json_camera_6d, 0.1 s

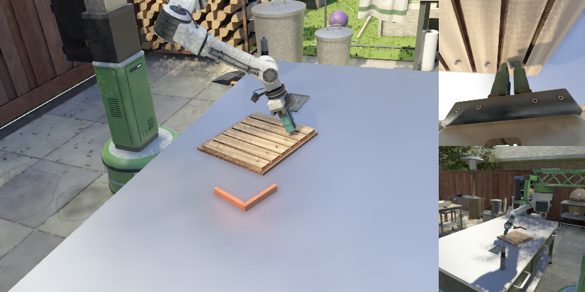R 243 -65 1570, 42 84 36, 37 -51 78, 13. Base. Camera 1559, -10 -86 -50
{"arm": {"position": [0.243, -0.065, 1.570], "rotation": [-0.831, 0.191, 0.522, 0.369, -0.512, 0.775], "gripper": 0.013}, "base": [0.000, 0.000, 0.000]}

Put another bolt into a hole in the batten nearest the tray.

{"arm": {"position": [0.248, -0.090, 1.582], "rotation": [-0.864, 0.107, 0.491, 0.370, -0.526, 0.766], "gripper": 0.016}, "base": [0.000, 0.000, 0.000]}
